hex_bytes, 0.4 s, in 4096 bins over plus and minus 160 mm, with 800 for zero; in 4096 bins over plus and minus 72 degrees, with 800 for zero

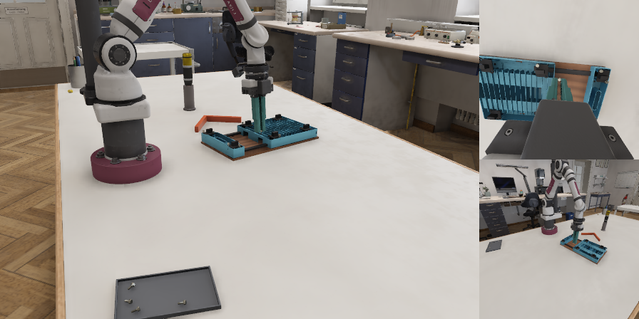R 56 363 1129, 7 99 -9, -82 0 -57, 6. Camera 1186, 0 38 93, 100 0 0

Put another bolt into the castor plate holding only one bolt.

7F67A7811800800800F34
